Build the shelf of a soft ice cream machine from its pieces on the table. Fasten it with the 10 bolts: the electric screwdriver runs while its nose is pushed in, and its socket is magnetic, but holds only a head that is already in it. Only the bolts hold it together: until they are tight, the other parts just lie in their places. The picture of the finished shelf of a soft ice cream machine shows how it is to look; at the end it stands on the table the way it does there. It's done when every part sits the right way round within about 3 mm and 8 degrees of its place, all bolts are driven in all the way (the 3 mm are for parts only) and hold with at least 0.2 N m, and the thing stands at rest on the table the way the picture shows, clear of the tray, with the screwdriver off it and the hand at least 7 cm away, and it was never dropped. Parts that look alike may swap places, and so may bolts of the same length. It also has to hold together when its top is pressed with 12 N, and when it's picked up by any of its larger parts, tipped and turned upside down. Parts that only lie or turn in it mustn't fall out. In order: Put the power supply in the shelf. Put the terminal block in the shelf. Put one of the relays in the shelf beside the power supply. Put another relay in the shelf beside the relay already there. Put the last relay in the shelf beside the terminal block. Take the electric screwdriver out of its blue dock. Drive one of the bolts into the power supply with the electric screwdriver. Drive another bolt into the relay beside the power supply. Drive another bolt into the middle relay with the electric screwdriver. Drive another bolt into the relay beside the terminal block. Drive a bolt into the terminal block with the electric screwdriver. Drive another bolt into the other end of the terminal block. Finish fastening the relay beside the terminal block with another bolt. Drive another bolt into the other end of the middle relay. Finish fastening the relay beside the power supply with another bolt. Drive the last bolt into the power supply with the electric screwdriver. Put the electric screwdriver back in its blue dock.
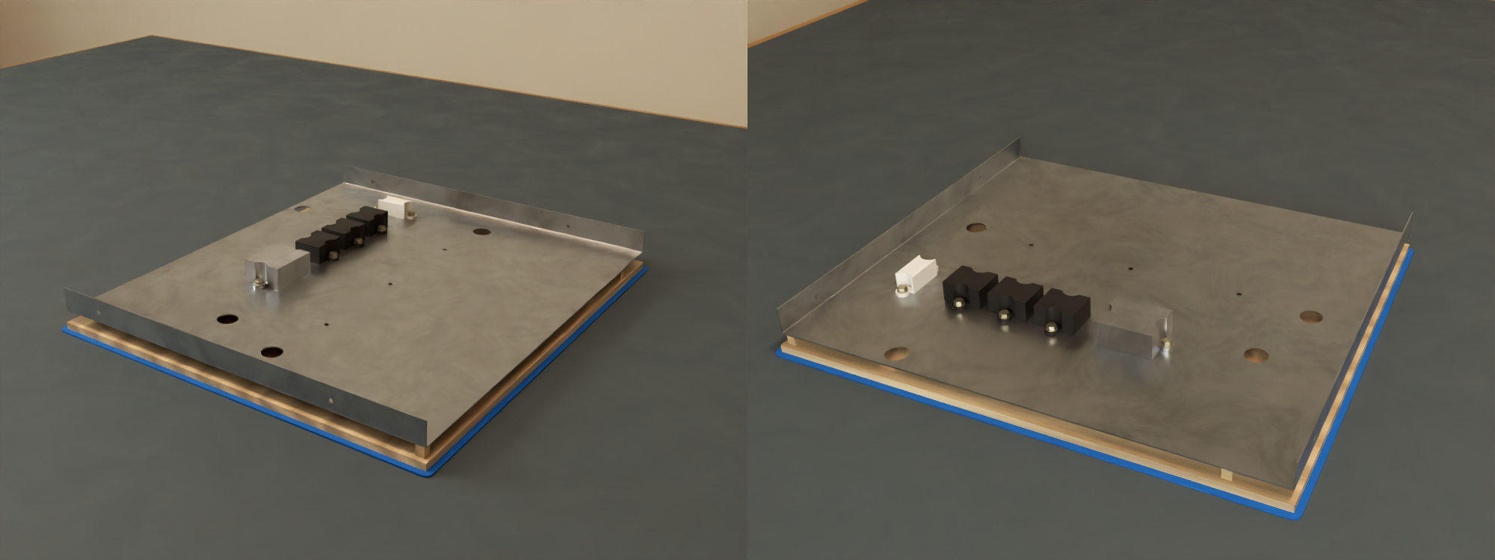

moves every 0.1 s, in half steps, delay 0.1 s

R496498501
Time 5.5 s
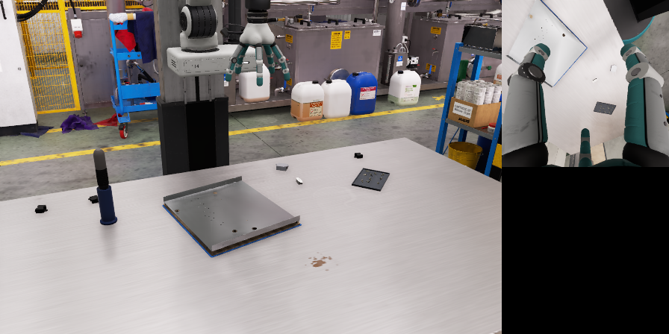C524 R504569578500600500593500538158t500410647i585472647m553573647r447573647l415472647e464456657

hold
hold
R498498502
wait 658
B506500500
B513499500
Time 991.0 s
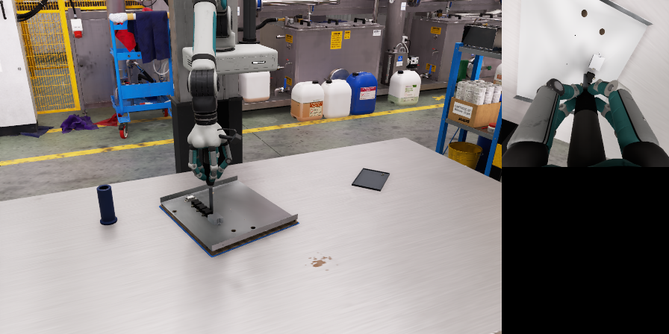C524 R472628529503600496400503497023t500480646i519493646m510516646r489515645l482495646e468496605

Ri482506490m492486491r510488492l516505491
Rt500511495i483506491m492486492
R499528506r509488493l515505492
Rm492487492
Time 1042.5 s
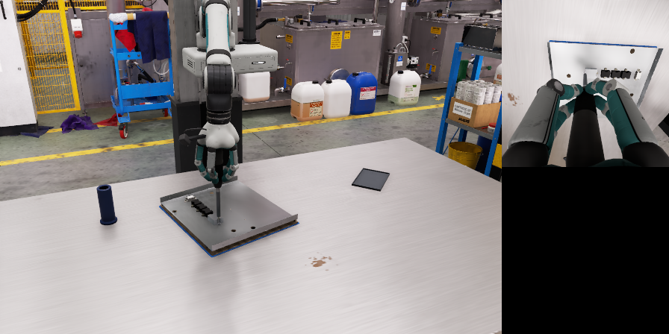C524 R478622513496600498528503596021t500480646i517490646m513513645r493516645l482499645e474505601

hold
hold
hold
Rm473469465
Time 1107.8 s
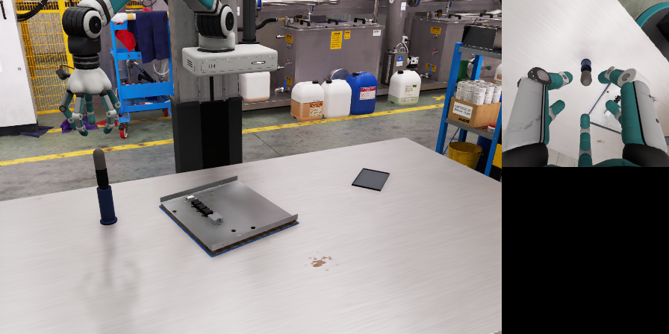C524 R398590523496600502599504512074t500455647i543486647m526536647r473536647l457486647e438495611

done
